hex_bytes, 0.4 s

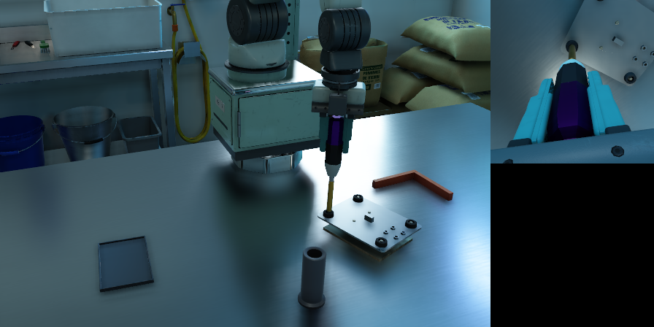R 173 404 898, 0 100 1, 98 0 -20, 32. Camera 1364, 0 44 90, 100 1 0

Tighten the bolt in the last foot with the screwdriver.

7FD7E3800800800800FFF
